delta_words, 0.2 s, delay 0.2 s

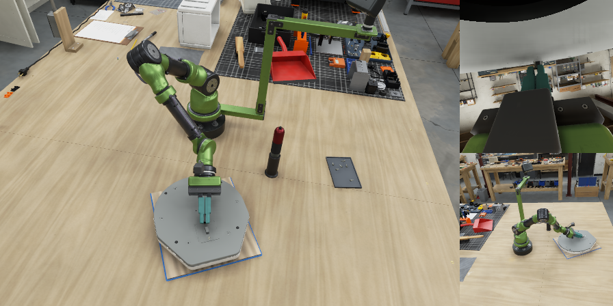R -35 826 559, 4 48 -87, 100 1 6, 6. Camera 896, 3 70 71, 100 -5 0

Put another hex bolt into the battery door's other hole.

R down 2 near 2 tipnear 1 close 6
